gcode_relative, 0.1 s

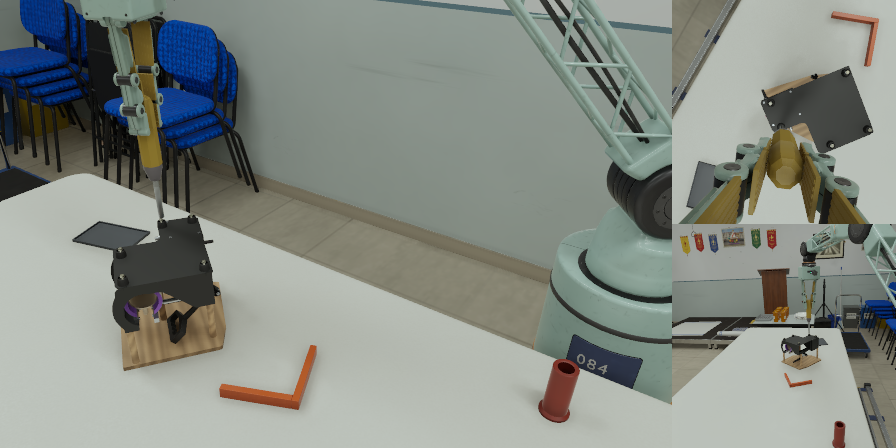R 509 -762 1142, 1 2 -100, 92 40 2, 31. Base. Camera 1096 10 1461, -73 -47 -49, -55 83 2

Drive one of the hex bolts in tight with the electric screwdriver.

G91 G1 X0.0 Y0.0 Z0.0 A0.0 B0.0 C0.0 S0.0
